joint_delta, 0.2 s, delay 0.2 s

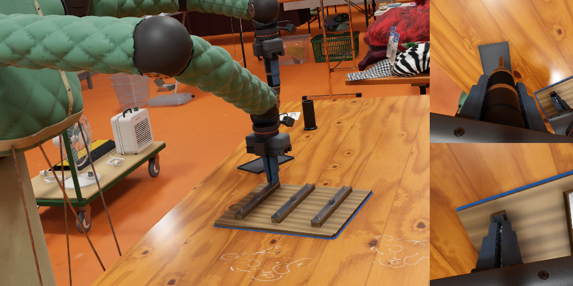R joints 85 2 -117 91 -96 63 16, 637 225 40, 0 1 -100, 97 -24 -1, 5. L joints 67 81 -74 123 82 -85 82, 589 473 250, 0 0 -100, 64 -77 0, 35. Torso joints 756. Camera 1190 -1274 635, -41 87 -29, 91 38 -15

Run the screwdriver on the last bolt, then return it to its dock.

R500501498500498501501495 L500501501501500501500490
